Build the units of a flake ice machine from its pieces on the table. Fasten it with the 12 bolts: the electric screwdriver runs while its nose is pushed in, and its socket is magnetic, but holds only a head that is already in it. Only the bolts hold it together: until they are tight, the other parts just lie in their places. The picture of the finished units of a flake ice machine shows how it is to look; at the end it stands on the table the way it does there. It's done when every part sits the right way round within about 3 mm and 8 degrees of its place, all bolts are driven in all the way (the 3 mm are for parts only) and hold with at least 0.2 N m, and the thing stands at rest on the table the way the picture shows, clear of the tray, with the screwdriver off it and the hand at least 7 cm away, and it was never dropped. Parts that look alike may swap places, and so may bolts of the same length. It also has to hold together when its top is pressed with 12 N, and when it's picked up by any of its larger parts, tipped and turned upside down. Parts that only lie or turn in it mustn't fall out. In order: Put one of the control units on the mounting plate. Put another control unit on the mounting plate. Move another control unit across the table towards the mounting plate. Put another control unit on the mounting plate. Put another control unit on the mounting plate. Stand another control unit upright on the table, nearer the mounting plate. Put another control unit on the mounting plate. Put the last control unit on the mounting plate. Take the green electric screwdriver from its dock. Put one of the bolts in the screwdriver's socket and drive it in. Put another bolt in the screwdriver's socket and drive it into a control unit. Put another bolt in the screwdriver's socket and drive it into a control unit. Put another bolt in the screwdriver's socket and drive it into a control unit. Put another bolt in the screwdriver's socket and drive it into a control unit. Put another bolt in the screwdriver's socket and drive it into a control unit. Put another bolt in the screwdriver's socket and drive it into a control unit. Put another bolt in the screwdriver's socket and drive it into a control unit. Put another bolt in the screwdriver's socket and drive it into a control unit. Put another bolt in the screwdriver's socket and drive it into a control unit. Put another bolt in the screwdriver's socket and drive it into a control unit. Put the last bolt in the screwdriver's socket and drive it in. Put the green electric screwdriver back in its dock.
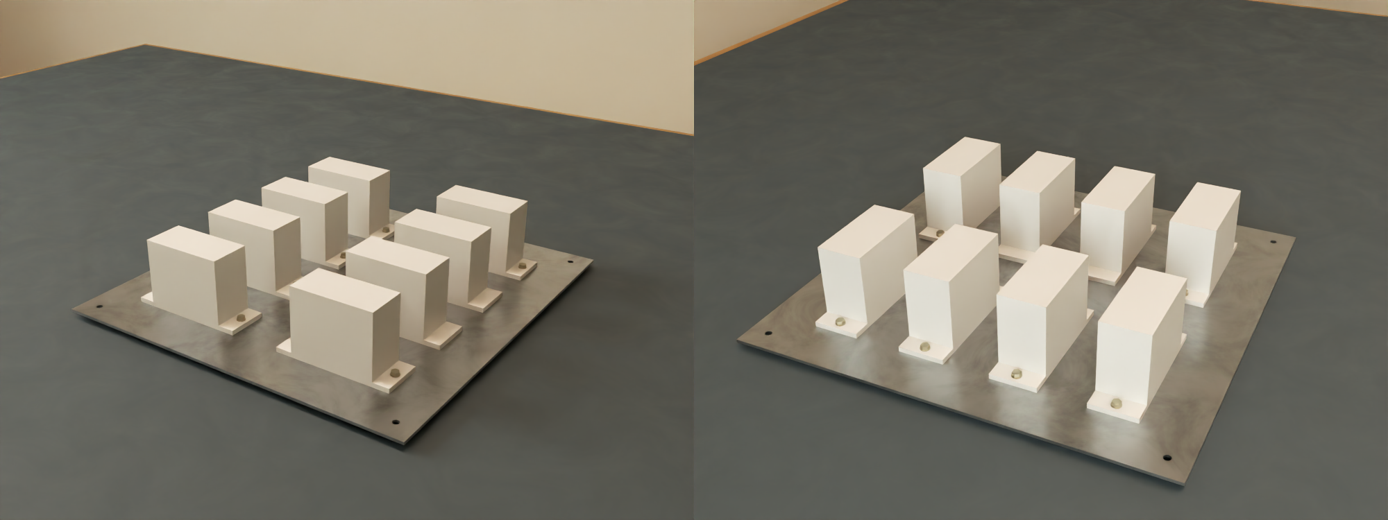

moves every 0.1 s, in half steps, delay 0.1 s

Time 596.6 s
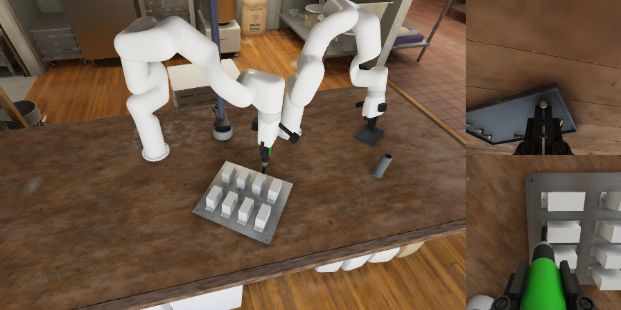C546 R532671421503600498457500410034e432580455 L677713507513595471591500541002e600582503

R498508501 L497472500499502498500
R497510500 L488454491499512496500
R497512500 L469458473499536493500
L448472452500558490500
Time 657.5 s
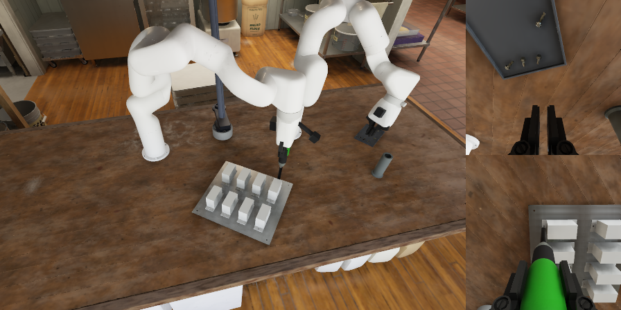C546 R546665414505600497458500409034e442586447 L660698479473595483554500416008e590578502

L514520515498484501500
L506512505500492500500
L502502503
hold
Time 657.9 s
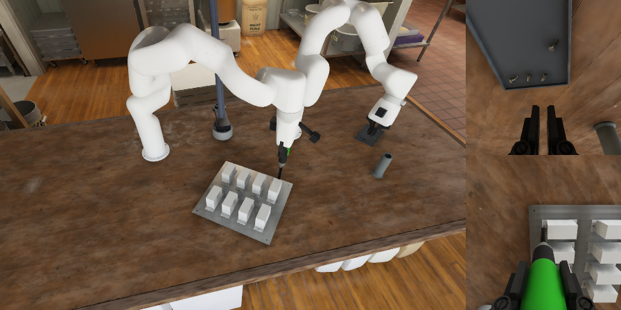C546 R546665414505600497458500409034e442586447 L663701482475595480563500422008e594580505

hold
L500500500
hold
hold
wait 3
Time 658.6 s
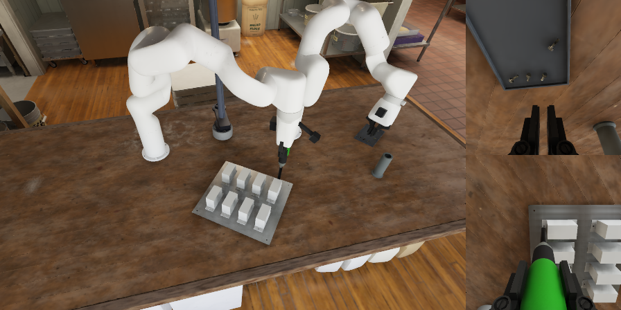C546 R546665414505600497458500409034e442586447 L663701482475595480563500422008e594579504

hold
hold
hold
hold
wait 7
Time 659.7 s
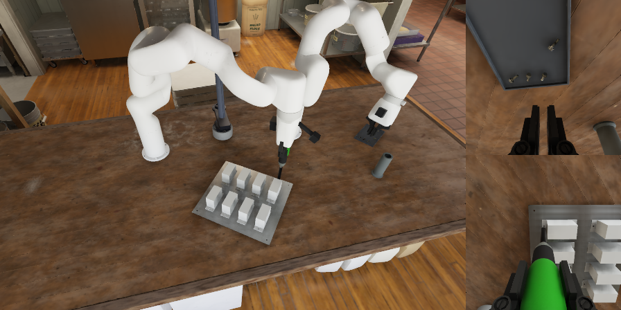C546 R546665414505600497458500409034e442586447 L663701482475595480563500422008e594579504

hold
hold
hold
hold
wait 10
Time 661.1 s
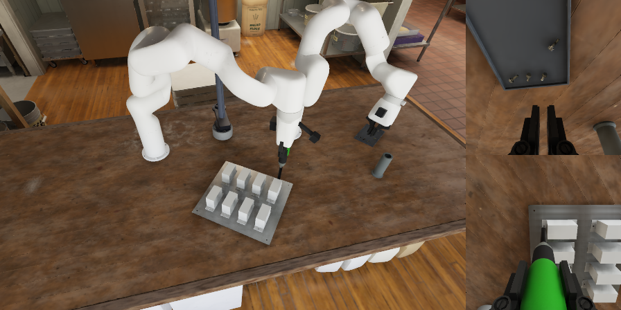C546 R546665414505600497458500409034e442586447 L663701482475595480563500422008e594579504

hold
hold
hold
hold
hold
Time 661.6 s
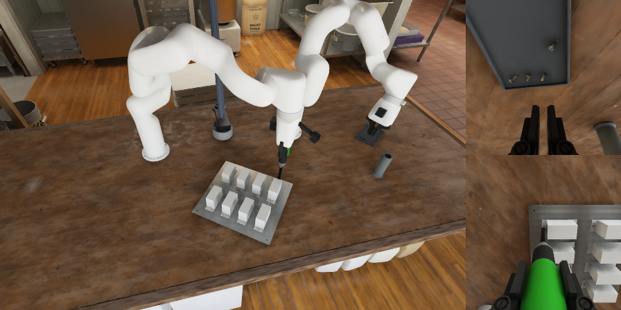C546 R546665414505600497458500409034e442586447 L663701482475595480563500422008e594579504

hold
hold
hold
hold
hold
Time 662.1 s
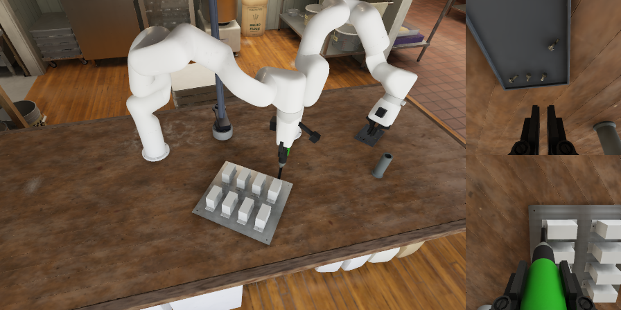C546 R546665414505600497458500409034e442586447 L663701482475595480563500422008e594579504

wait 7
L500502500
R500500500 L500510500500502500500
R499504498 L500520500e517506512
R498508497 L500528500500504500500
R498510497 L500530500
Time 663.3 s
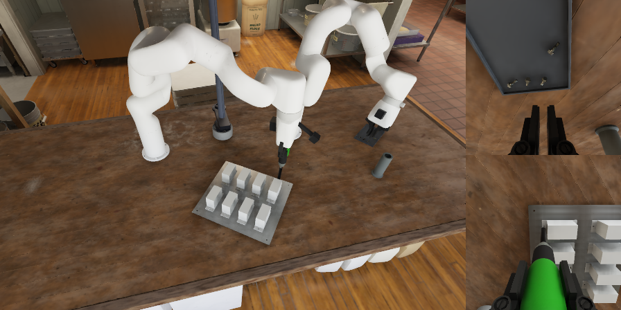C546 R546666414505600497458500409034e442586447 L663704482474595480562500422008e595580505

R500510497e505502504 L499528498500504500500
R500510500 L501524502
R501508502 L502520499
R500506500 L502514499
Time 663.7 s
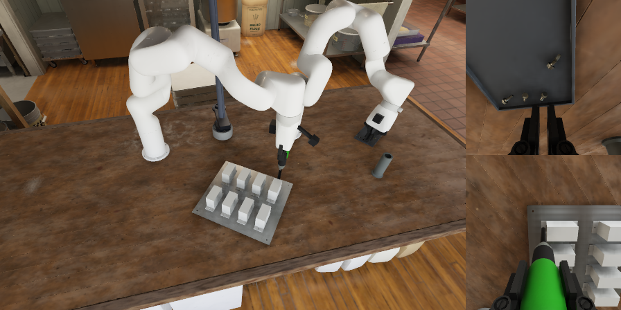C546 R546668414505600498458500409034e443586447 L663710482474595481560501420008e600582507

R500506500 L502510499
hold
R497502500 L502502499
R498498497 L502504499
